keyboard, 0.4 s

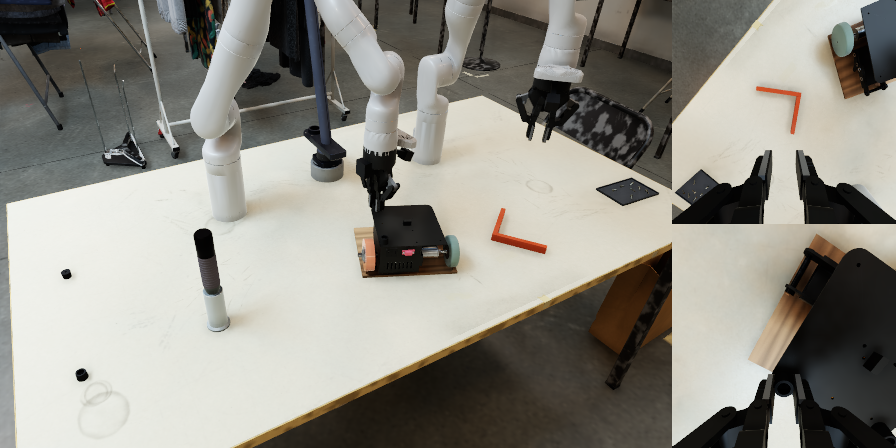R 104 665 1019, 0 100 0, 57 0 -82, 18. L 463 496 1052, 0 100 0, -96 0 29, 24. Camera 787, 1 59 81, 100 -1 0

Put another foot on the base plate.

R> z14
